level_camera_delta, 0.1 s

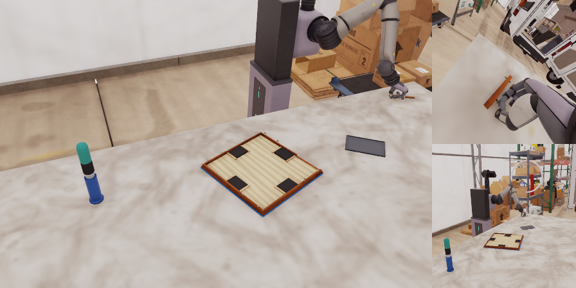R 837 916 1526, 2 99 12, 100 0 -10, 0, tips 14 34 90, 16 42 92, 6 37 57, -8 34 51. Base. Camera 914, 0 61 79, 100 0 0

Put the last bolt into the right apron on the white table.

R500501498t501503499i500497499m500501499r500500499 B500500500
